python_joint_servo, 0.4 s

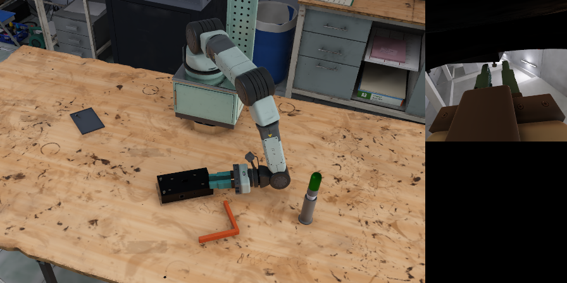R joints -41 83 11 83 -68 98 -12, 393 132 65, 33 -94 -12, 94 34 -4, 23. Camera 1398 423 1161, -72 -21 -66, -30 95 3
arm.servo_j([-0.723, 1.440, 0.189, 1.446, -1.190, 1.718, -0.208])
arm.gripper.move(0.023)

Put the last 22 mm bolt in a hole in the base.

arm.servo_j([-0.724, 1.433, 0.190, 1.449, -1.188, 1.720, -0.211])
arm.gripper.move(0.014)
